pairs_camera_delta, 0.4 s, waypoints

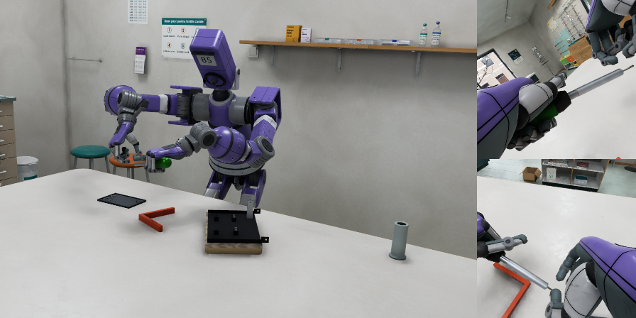R -355 11 1588, 41 90 12, -64 38 -66, 6, tips 17 32 107, 18 62 108, 6 44 74, -10 40 66. L -282 64 1482, -41 91 4, 79 33 51, 0, tips 65 -95 79, 21 -31 72, 5 -28 60, -10 -25 55. Base. Camera 1324, 4 -97 -23

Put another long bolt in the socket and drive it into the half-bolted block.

R: position x=-22 y=+2 z=+17 rotation rx=+0.6 ry=-26.7 rz=+0.3 grip=-6 thumb thumb_x=+1 thumb_y=+7 thumb_z=-2 index index_x=+1 index_y=-6 index_z=-2 middle middle_x=+0 middle_y=+0 middle_z=-3 ring ring_x=+0 ring_y=+0 ring_z=-3 | L: position x=+40 y=-41 z=-32 rotation rx=-5.5 ry=-0.9 rz=-5.7 thumb thumb_x=-1 thumb_y=+0 thumb_z=+1 index index_x=+1 index_y=+0 index_z=-6 middle middle_x=+0 middle_y=-4 middle_z=-2 ring ring_x=-1 ring_y=-4 ring_z=-4
